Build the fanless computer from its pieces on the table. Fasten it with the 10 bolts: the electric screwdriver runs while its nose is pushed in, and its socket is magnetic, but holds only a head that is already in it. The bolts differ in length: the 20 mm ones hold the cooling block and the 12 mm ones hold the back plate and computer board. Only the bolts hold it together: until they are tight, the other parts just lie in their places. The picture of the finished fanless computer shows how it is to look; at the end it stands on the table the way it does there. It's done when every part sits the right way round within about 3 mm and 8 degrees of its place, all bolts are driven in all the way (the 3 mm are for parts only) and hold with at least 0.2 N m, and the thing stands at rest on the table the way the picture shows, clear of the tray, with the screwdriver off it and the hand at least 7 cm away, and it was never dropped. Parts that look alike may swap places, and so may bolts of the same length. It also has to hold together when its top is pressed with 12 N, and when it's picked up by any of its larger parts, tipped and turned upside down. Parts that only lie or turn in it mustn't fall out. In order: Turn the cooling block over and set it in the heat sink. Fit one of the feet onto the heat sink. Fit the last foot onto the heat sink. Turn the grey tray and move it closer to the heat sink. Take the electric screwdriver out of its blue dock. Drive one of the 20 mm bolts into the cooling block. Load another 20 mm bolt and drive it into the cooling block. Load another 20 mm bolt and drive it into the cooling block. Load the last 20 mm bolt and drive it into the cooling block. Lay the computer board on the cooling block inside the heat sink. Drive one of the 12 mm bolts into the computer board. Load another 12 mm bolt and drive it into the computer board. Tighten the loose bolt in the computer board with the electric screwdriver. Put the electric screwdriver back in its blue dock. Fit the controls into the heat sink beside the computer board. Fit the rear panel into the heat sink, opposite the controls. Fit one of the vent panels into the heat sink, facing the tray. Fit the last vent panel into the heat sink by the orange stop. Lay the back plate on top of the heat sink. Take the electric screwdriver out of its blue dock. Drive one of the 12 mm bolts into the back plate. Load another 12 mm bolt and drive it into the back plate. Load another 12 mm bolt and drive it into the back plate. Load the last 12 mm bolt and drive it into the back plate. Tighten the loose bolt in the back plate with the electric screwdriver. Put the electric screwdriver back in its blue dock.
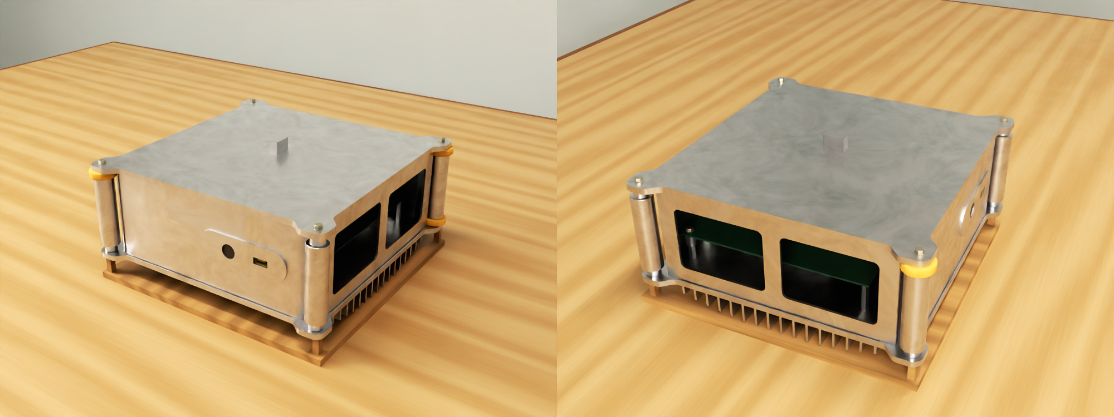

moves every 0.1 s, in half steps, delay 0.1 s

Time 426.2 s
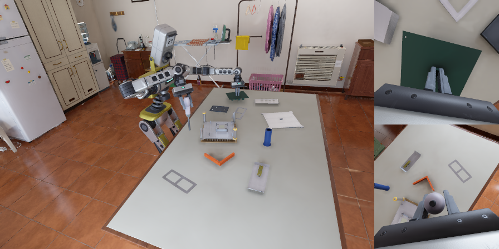C531 R491639524524582449409500458035e414603521 L595706697500600495400499494007e529653729

hold
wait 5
L500492498
L497466494
L495436488
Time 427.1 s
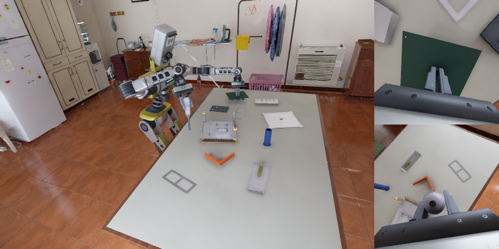C531 R491639524523582448409500458035e414603521 L595705697500600495400499494007e529653729

L488418477
L482412461
L477414448500498500500
L472420438500494502500e518482480
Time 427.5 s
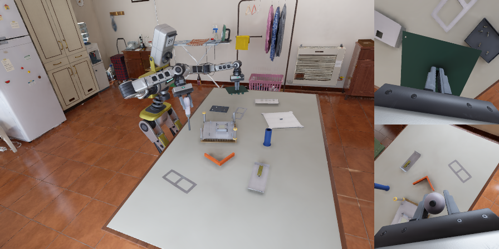C531 R491639524523582448409500458035e414603521 L592687691500600495400500493007e530649728

L467436431500484502500e518474482
L461452423500476502500e517470484
L456476418500470502500e516476482
L454492414500466502500
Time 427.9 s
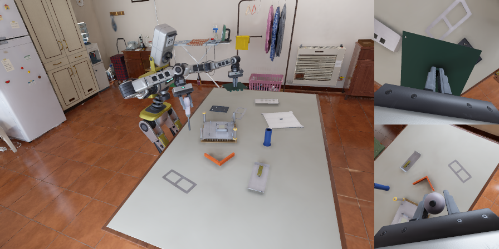C531 R491639524523582448409500458035e414602521 L585675675500600496402499480007e534644725

L451500410500464502500e519494468
L451500408500464502500e523486462
L453500410500464502500
L455502410500462502500e523490450
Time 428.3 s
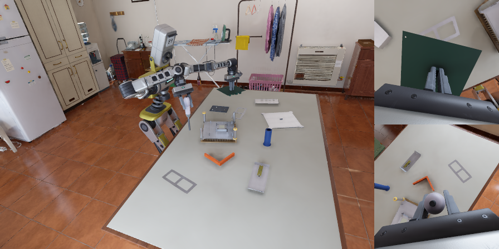C531 R491640524523582448409500458035e414603521 L574675656500600497411499455007e539642718

L457502408500462502500
L457500408500462500500e522482438
L455502410500462500500
L455500410500464502500e517488428
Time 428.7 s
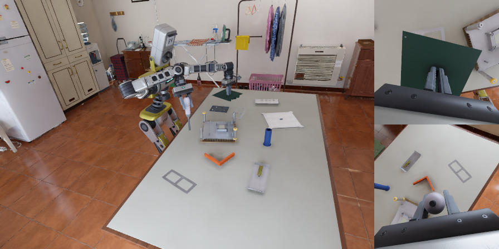C531 R491639524523582448409500458035e414602520 L565675636500600498427499432007e544640706

L455502410500464502500e515482424
L455500410500462500500
L454498412500462500500e505488419
L453500410500464502500
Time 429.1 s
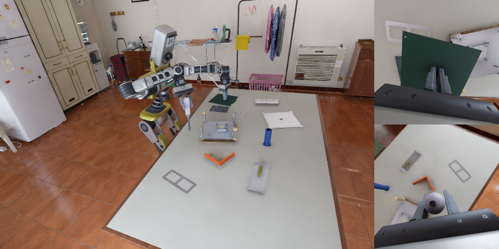C531 R491639524523582449409500458035e414603521 L555676617500600499448499414007e547637689

L455500410500464500500
L456502412502464500500
L458508412500468500500
L458518412500474500500
